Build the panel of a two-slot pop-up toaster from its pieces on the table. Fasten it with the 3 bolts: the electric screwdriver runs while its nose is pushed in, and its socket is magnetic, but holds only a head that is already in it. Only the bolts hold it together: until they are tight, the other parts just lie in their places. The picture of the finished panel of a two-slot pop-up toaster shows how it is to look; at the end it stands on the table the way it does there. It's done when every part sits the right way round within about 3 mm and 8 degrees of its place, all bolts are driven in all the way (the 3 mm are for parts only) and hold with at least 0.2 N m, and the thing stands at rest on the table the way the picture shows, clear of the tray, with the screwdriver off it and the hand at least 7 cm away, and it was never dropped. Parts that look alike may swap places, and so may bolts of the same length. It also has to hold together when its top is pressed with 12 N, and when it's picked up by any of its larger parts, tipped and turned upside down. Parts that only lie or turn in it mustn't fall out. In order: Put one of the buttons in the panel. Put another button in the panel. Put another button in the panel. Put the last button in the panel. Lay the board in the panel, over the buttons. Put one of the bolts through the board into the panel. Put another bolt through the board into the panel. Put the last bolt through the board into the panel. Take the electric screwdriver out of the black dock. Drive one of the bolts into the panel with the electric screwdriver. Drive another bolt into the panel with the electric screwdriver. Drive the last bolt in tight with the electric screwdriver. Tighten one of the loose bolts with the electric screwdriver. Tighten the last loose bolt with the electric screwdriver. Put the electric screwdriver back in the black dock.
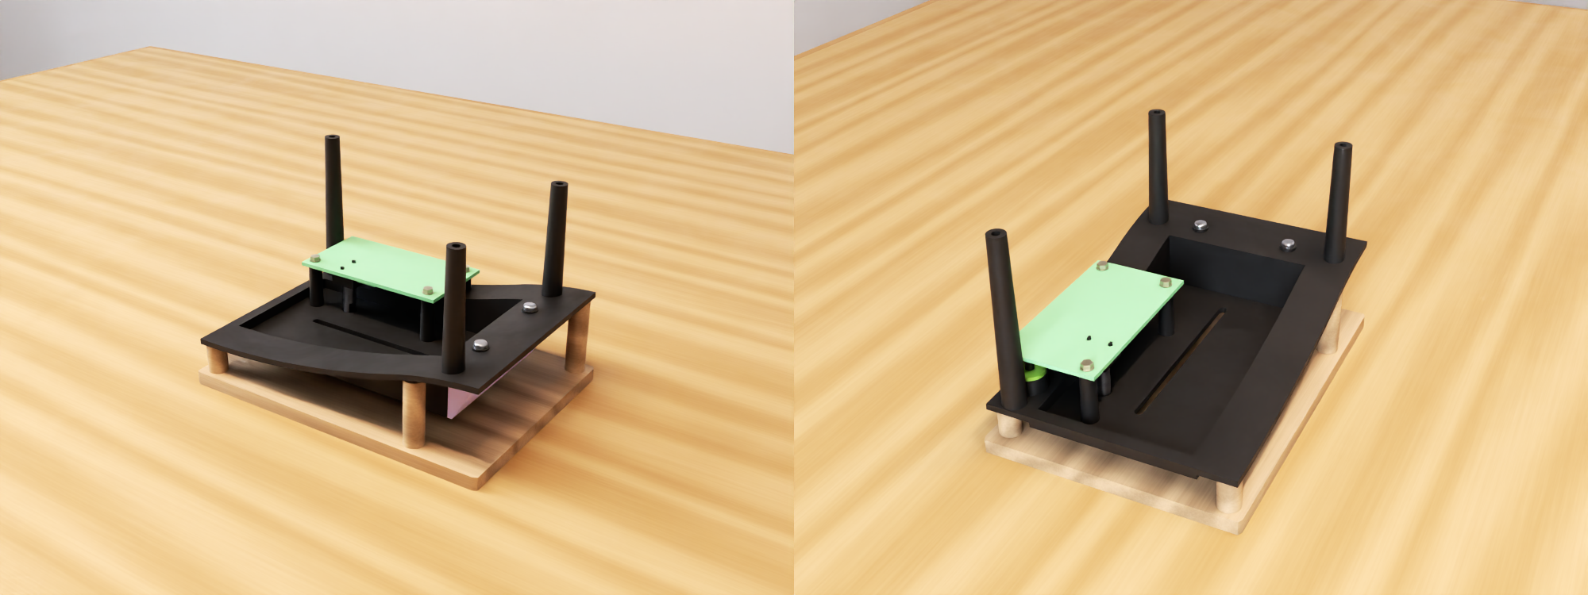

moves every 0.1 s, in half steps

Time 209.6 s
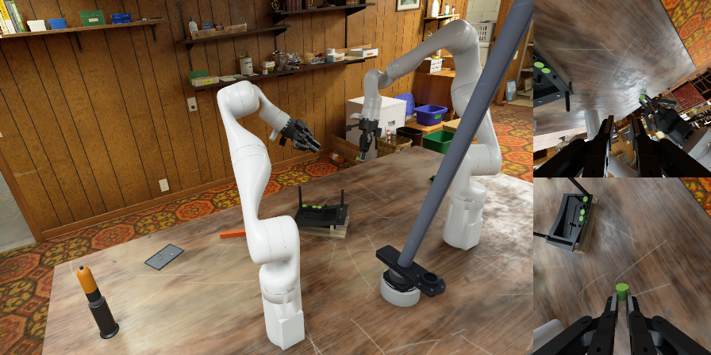C526 R579638559473590466504536593010e650530537 L534619552576565494537464586023e470551479

R399466470485488519500 L512500507500500487500
R400464472485488521500
R406464478487488521500
R411464483489488518500
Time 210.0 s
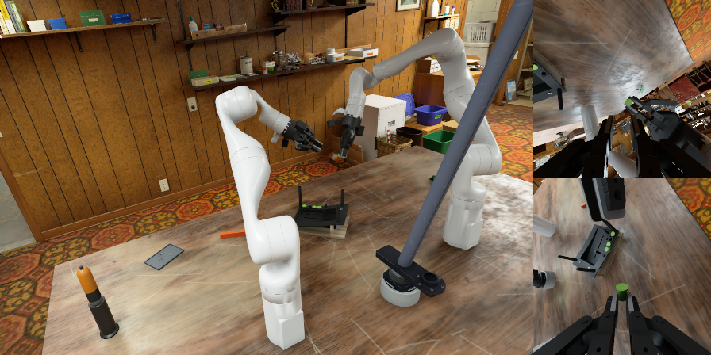C526 R558630553465582455489544589010e644536544 L536619552579561494535462586023e469554481

R434472489489492514500
R463484495494496508500
R485494500497500505500
hold
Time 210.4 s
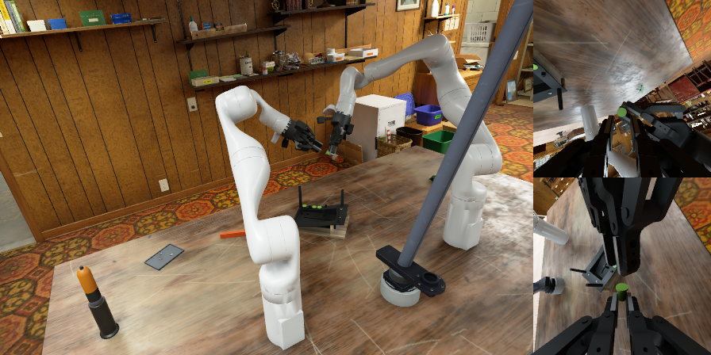C526 R549626552462577450483547586010e639540547 L536619552579561495535462586023e469553480

hold
hold
hold
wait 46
L504500501
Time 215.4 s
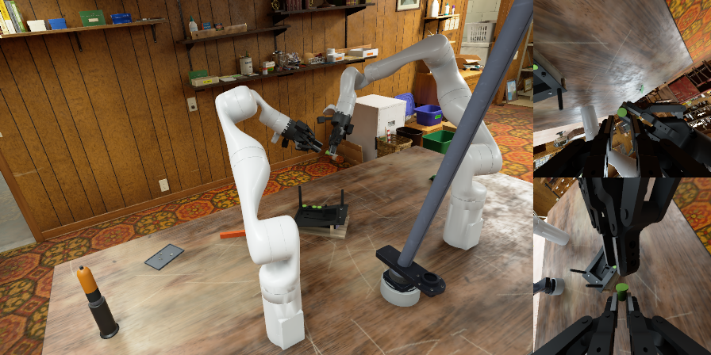C526 R549626552461577450483548586010e640540547 L536619552579561495535462586023e469553480

L508504500
L514508498
L520516496
L524516495
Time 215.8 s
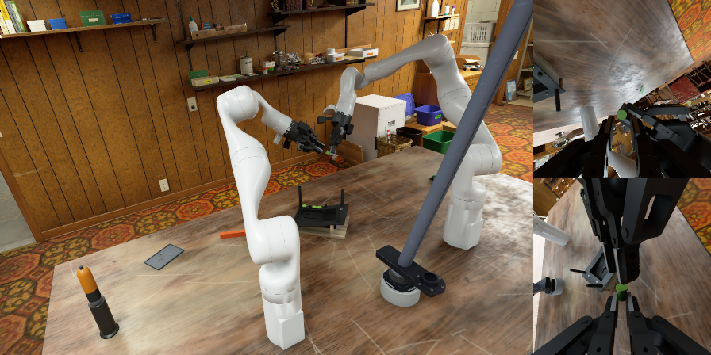C526 R549626552461577450483548586010e640540547 L539622552579561494535462586023e470553481

L522512496
L514508498
L510504499501500502500
hold
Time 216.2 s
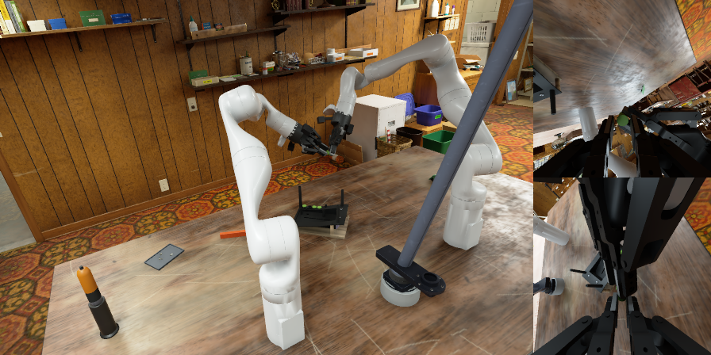C526 R549626552461577450483548586010e640540547 L542623551579561494535462586023e471553481

hold
hold
L500500500
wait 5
L500500500500500500477
hold
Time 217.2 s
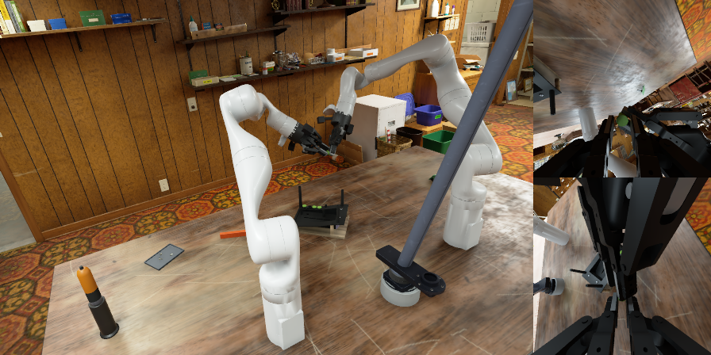C526 R549626552461577450483548586010e640540547 L542623551579561495535462586023e472553481

hold
hold
hold
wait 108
R500500500500500500514
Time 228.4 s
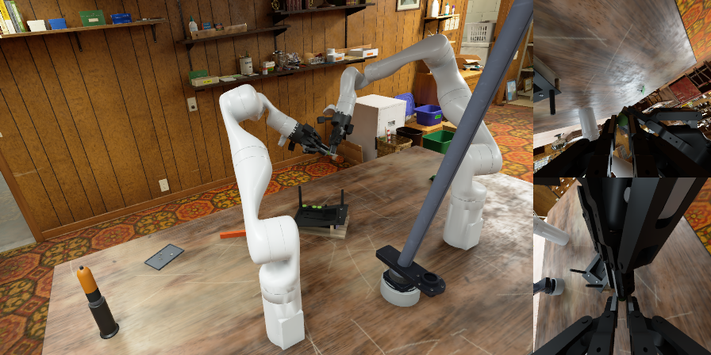C526 R549626552461577450483548586010e640540547 L542623551579561495535462586015e472553481

R500500500500500500513
hold
hold
hold
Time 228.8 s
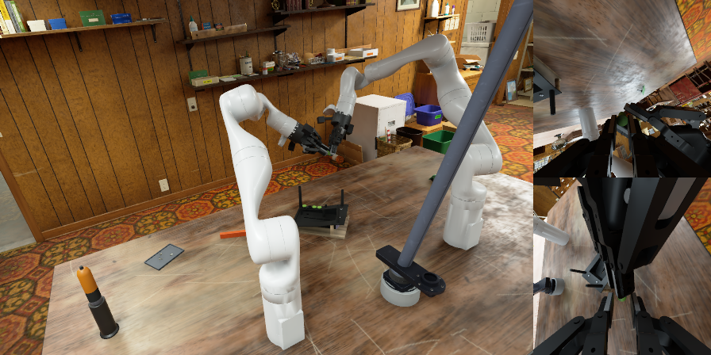C526 R549626552461577450483547586024e640540547 L542623551579562495535462586015e472553481

R502500501 L498498501
R507498502 L496496499
R523494506502500501500 L481492499499498504500
R545488511507502502500 L463484496499498511500
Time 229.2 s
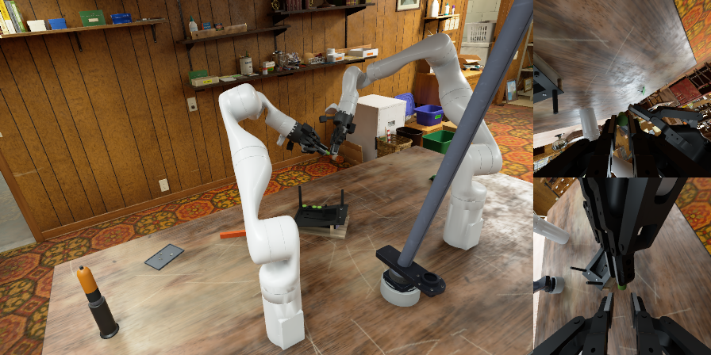C526 R554625553460578452483545587024e644538545 L538622551577564495536464586015e471551479

R565486516511504503500 L451490482499496525500
R582486517518504505500 L444504460498494540500
R594492513523504506500 L451524442499492551500
R600500507525506505500e589454427 L459540433498490557500
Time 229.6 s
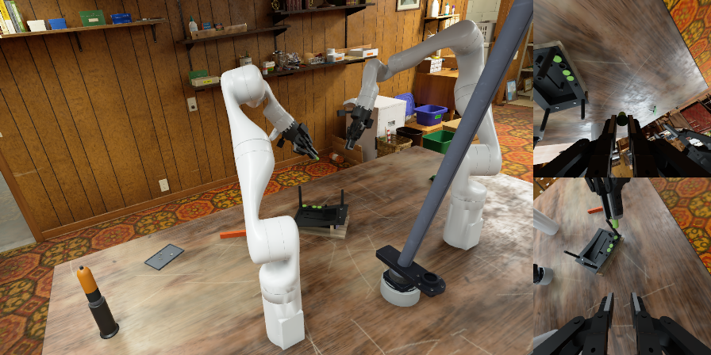C526 R573623556456583465485531594024e660528533 L528626540552585498540478589015e479534468

R600510499525506505500 L470554428499490559500
R599512497525504507497 L477560425501490558500e600434436
R598516493525504505500 L481564430503488558500
R599518495525506505500 L485568436503488558500
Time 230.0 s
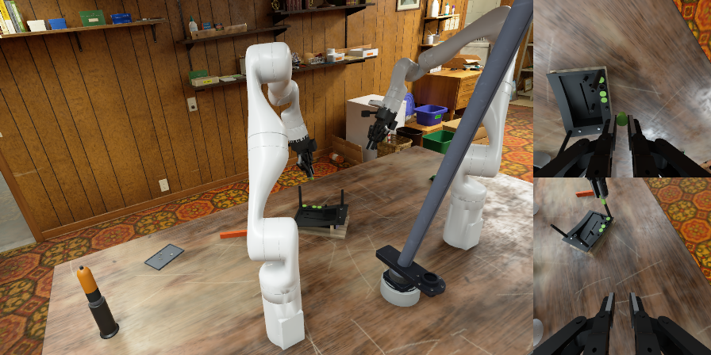C526 R591626555452586480487515598021e673523519 L524637528519598501539491592015e494525458

R594520494525506505500 L488572447504490553500
R597522496524506503500 L492576461504490547500
R596522494524504503500 L494570475503492537500
R599524495524504503500 L498558486503496522500
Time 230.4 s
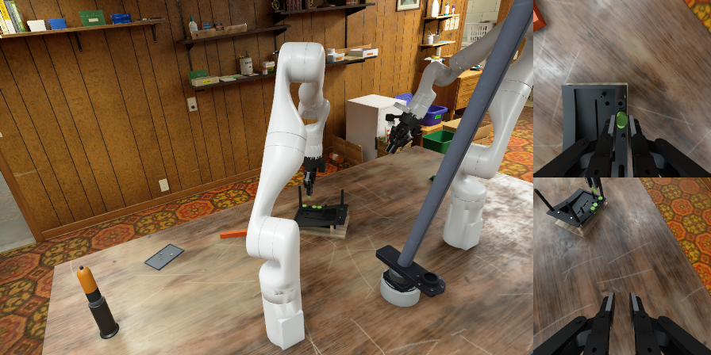C526 R611631554449586498490497599021e685519501 L522652520490599504534500594015e514526456

R598526493524506503500 L501540496
R598526493524506503500 L499524498501500502500
R598526493526506503500 L502510499
R598528493526506503500
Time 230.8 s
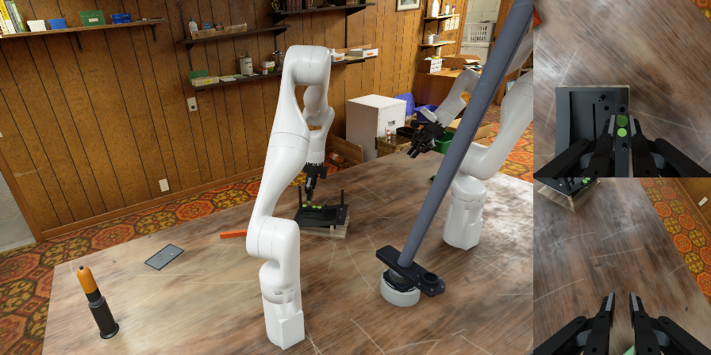C526 R632636552447584516494478597021e699522484 L522656520488599504534500594015e517528457

R596528494525506501500
R597528496525506501500
R596530494525506501500
R596534492525506501500
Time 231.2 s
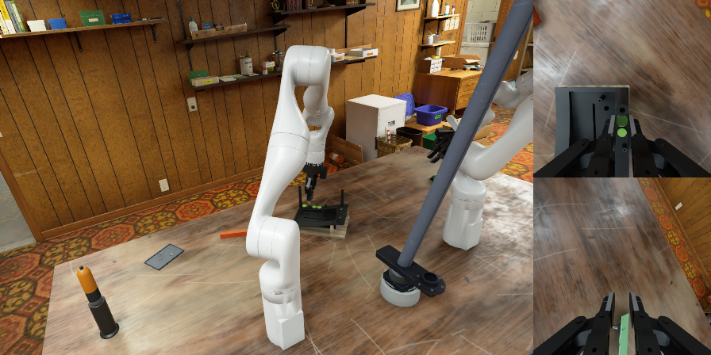C526 R652643551447578533498460592021e713533466 L522656520488599504534500594015e517528457

R594536494525506499500
R595536496523506499500
R594538501523506499500
R593544505525508499500
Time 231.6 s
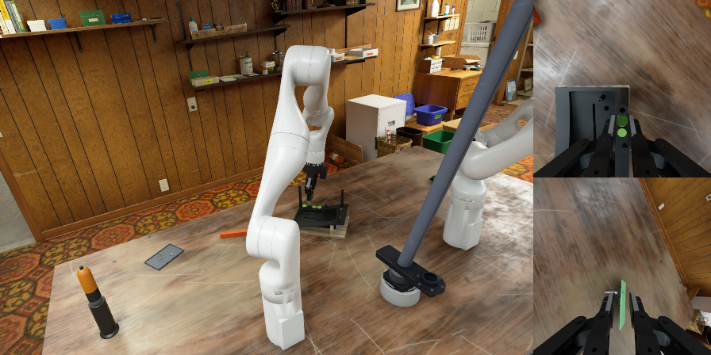C526 R672651551449571549502444583021e725550448 L522656520488599504534500594015e517528457

R583548511525508499500
R569548515522508497500
R547540517518506499500
R529526512510504499500
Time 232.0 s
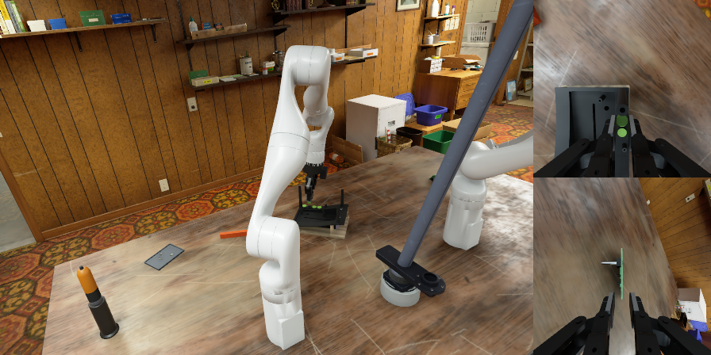C526 R685660554452562561505432573021e732571436 L522656520488599504534500594015e517528457

R512512505504502499500
L500502500
R500500500
hold
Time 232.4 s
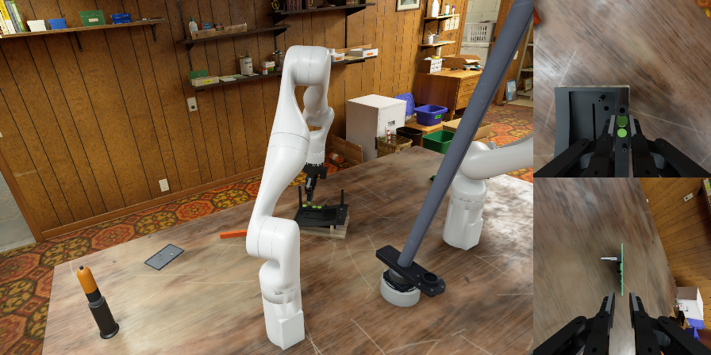C526 R686661554452562562505432573021e733574435 L522656520488599504534500594015e517528457

hold
hold
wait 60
L500502500
L500506500
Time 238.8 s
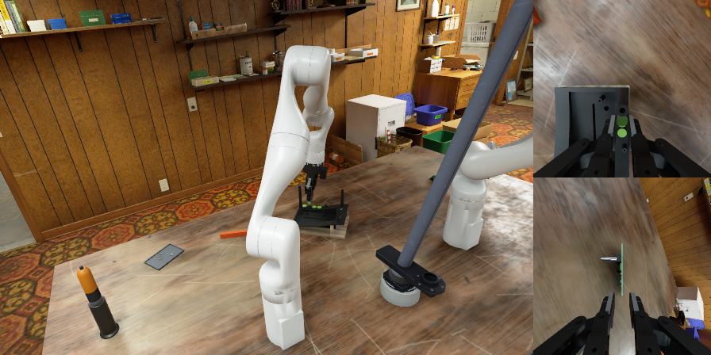C526 R686661554453562562505432573021e733573435 L522656520488599504534500594015e517528457

L500510500501500502500
L500512500
L502512499
L500512500
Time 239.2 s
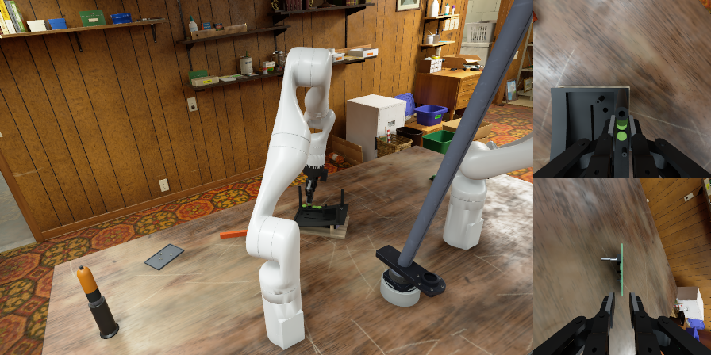C526 R686661554453562562505432573021e733573435 L522659520487599505534500594015e518529458

L500510500
L500510500
L500510500
L500512500
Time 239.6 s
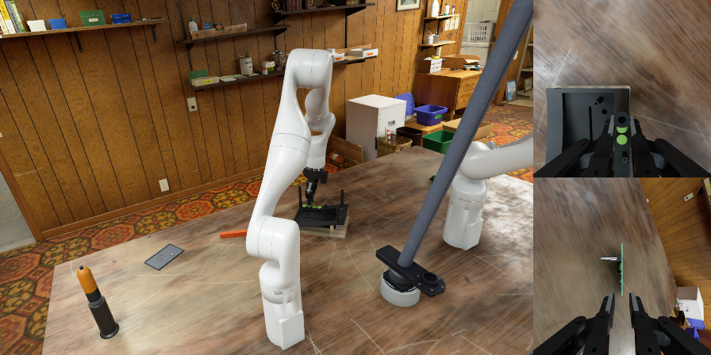C526 R686661554453562562505432573021e733573435 L522661520487599505534500594015e519530459

L500512500
L500512500
L500508500
L500506500
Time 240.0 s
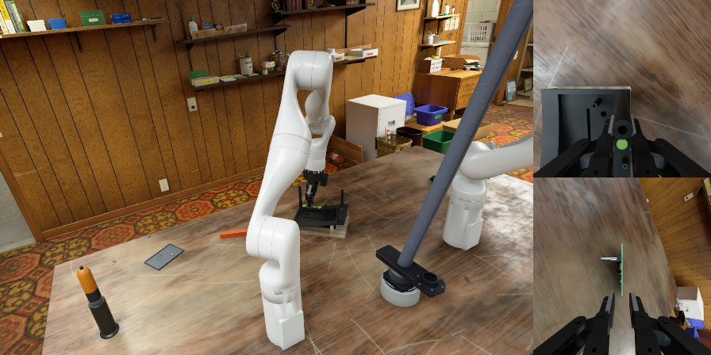C526 R686661554453562562505432573021e733573435 L522663520487599505534500594015e519532460

Le508504500
hold
hold
hold
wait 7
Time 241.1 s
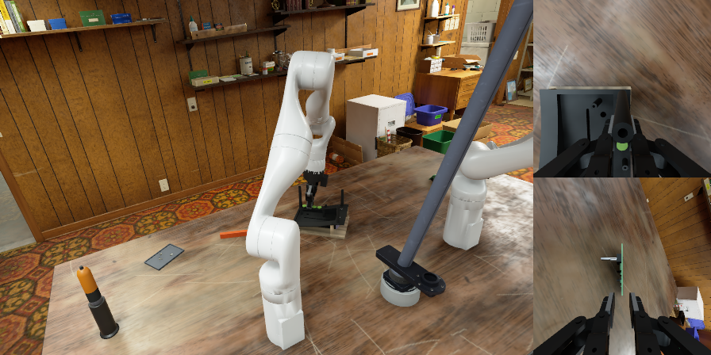C526 R686661554453562562505432573021e733573435 L522664520487599505534500594015e520532460

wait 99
L500500500500500500514
L500500500500500500508
hold
hold
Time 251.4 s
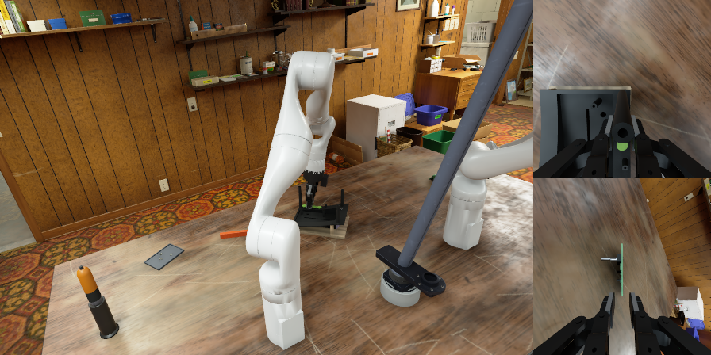C526 R686661554453562562505432573021e733573435 L522664520487599505534500594024e520532460

hold
R499504502 L502494499
R498506507 L502488499
R496516514 L504472501
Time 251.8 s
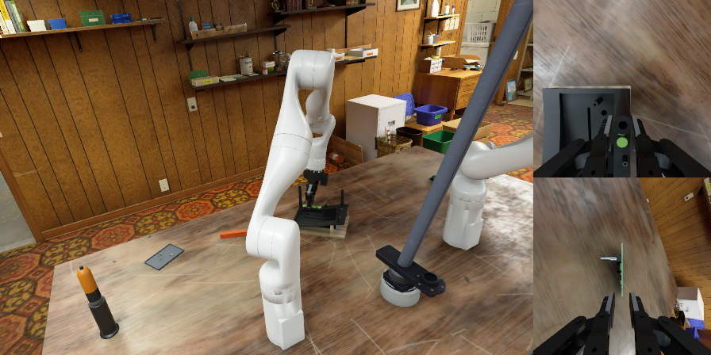C526 R686661555453562562505432573021e733574436 L523662520487599505534500594023e520531459

R496524522 L504460499
R494526527 L506460498
R495524525 L504476499
R493520519 L501490498498500501500
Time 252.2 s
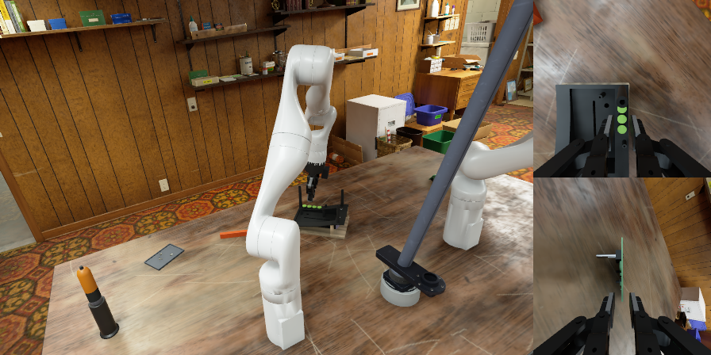C526 R684667560452562562505432573021e736577442 L524655519487599505534500594023e519528456

R493512512
R494506508
hold
R501502502
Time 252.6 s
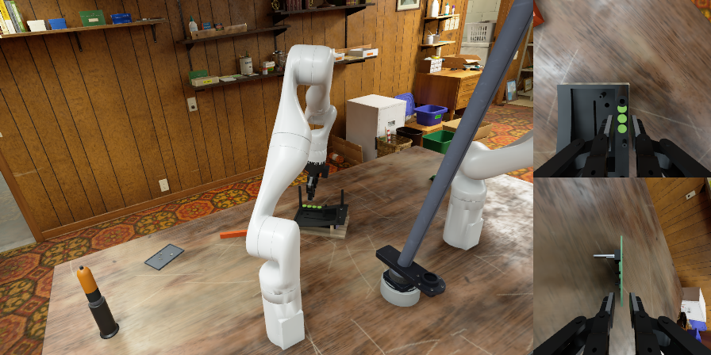C526 R684668562453562562505432573021e737578445 L523655520487599504534500594023e519528456

hold
R500500500
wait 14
R500500500500500500480
hold
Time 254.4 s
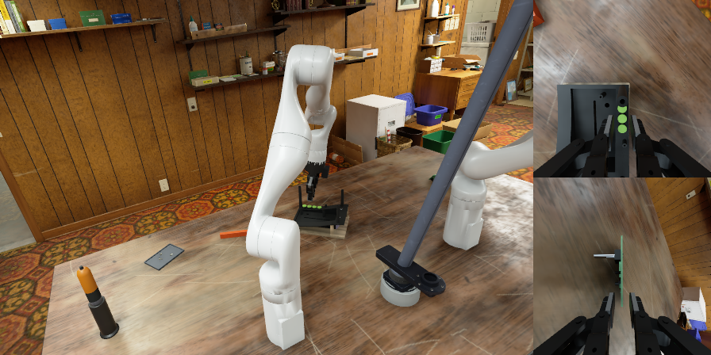C526 R684668562453562562505432573019e737578445 L523655519487599504534501594023e519528456

hold
hold
hold
hold
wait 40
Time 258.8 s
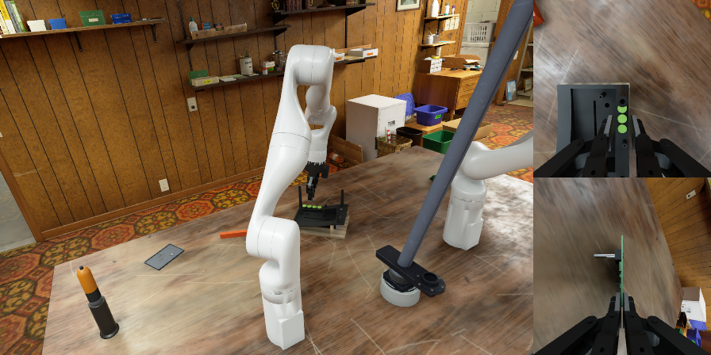C526 R684668562453562562505432573002e737578445 L523655519487599504534501594023e519528456

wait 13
R501498498 L502494501499498496500
R504492493500498500500 L507482502496492493500
R504476484501496498500 L516458506490480482500
R499458477500494494500 L531436507485472471500
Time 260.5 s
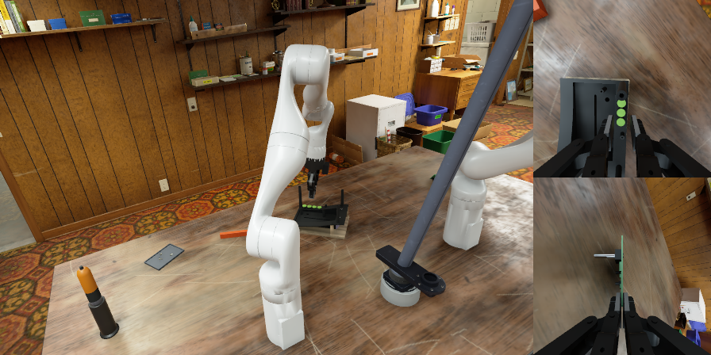C526 R684666560452563562504431573002e736577443 L525651520493600500528502596023e515527457

R482440474499488490500 L544426514481466466500
R461432476498482486500e468412504 L559426516476462463540
R447436478497478484500 L568434517472460463540
R437440479499476484500 L573438520470462463540
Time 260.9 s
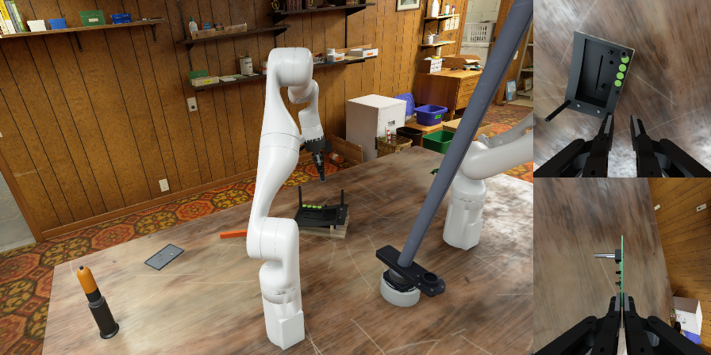C526 R677653555452568555489433573002e729560443 L537635523520597487503513599025e506529462

R436446482499476484500 L580444517467464466540
R439450485499474484500 L582448517465464467526
R441454491498474486500 L588452515461466468500
R440456495498474486500 L590458515459468468500
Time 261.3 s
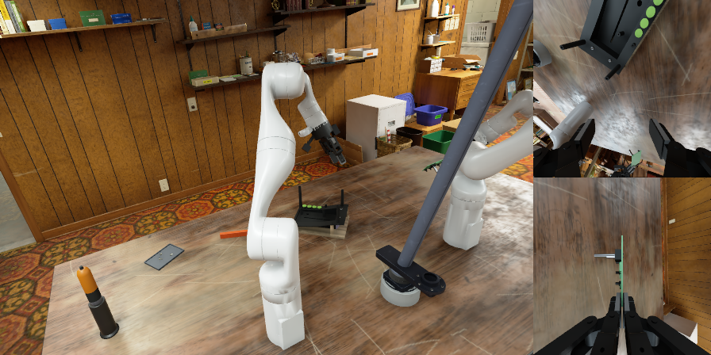C526 R665642551452575546468436570002e721545447 L554624526546585473484538591072e503540473

R436458496498474486500 L595466511457470469500e500574554
R430458496500474487500 L595476509456470472500
R423458494501474489500 L593488503456474473500
R416460492498474488500 L585498497459478475500
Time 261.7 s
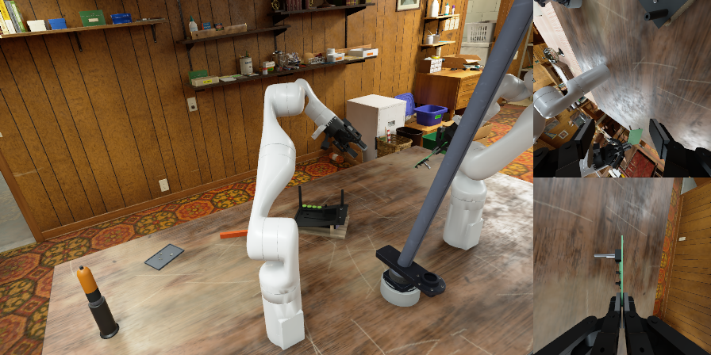C526 R650633550452580536449441562002e714535455 L573618528567564462477567571072e503555483

R407460490497472489500e452448548 L557502495470484482500
R400460488499472490500 L532504496483490491500
R394460480499472490500
R389460473498472492500
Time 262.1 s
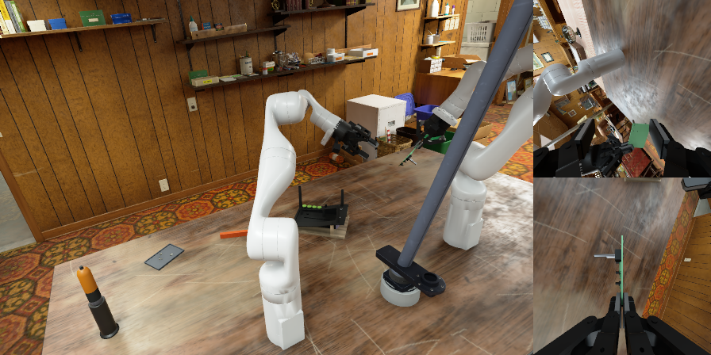C526 R630625547453584526432447551002e703523465 L582618527574552458478578558072e504560486

R388460461498472492500e443460534 L502502499499500498500
R390462454498472492500
R400464445498474494500
R415466448499478496500
